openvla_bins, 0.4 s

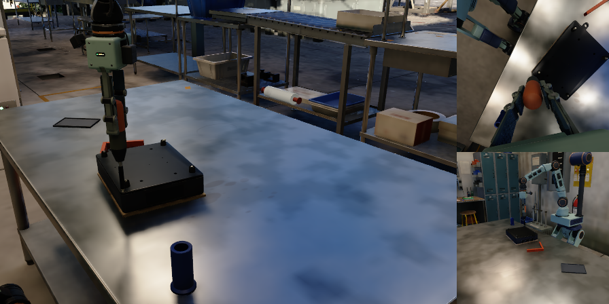R -243 -67 943, -1 93 38, 14 -37 92, 37. Base. Camera 532, -1 -92 -38

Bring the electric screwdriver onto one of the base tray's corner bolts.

128 131 129 128 128 128 2 128 128 128
